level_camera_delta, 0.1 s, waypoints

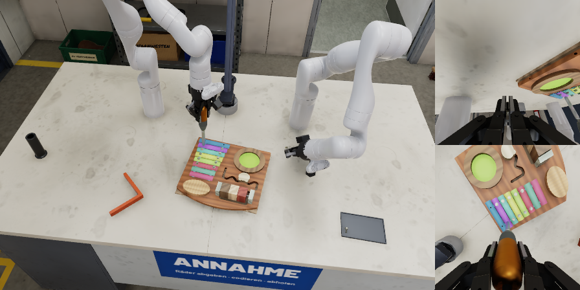R -55 900 939, 1 100 -1, -72 0 -69, 34. L 280 1019 858, -36 74 57, -90 -11 -42, 4. Camera 1103, 0 75 66, 100 0 0

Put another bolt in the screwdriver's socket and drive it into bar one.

R500503500501501501466 L466499553522488506497
